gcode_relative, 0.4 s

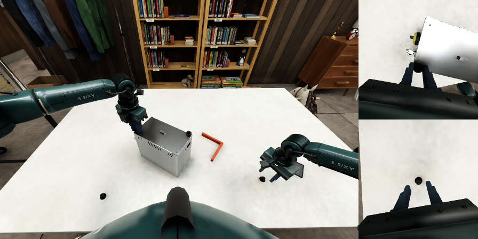R 382 -381 56, 0 1 -100, 86 51 0, 40. L 513 176 204, 0 0 -100, -50 -87 0, 23. Base. Camera 112 -1 636, 73 -1 -68, -1 -100 0

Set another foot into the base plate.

T2 G91 G1 X0.1 Y-0.4 Z-1.6 A0.0 B0.0 C0.0 S38.2
